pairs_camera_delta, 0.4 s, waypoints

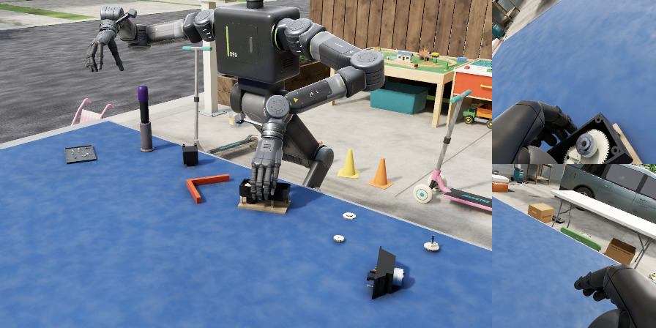R -461 -328 1790, 25 97 2, -44 13 -89, 96, tips 15 -12 123, 21 106 124, 4 106 125, -13 107 122, -28 104 102. L 42 67 1460, 0 93 37, 28 -35 89, 74, tips 15 -3 124, 21 -92 125, 4 -91 125, -12 -92 122, -28 -94 108. Base. Camera 1423, 0 -93 -38

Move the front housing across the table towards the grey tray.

R: position x=+0 y=+0 z=+0 rotation rx=+0.0 ry=+0.0 rz=-0.1 thumb thumb_x=+0 thumb_y=+0 thumb_z=+0 index index_x=+0 index_y=+0 index_z=+0 middle middle_x=+0 middle_y=+0 middle_z=+0 ring ring_x=+0 ring_y=+0 ring_z=+0 little little_x=+0 little_y=+0 little_z=+0 | L: position x=+0 y=+0 z=+0 grip=-14 thumb thumb_x=+0 thumb_y=-8 thumb_z=+0 index index_x=+0 index_y=+8 index_z=+0 middle middle_x=+0 middle_y=+8 middle_z=+0 ring ring_x=+0 ring_y=+8 ring_z=+0 little little_x=+1 little_y=+9 little_z=+2 | base forward=+0 left=+0 turn_left=+0.0
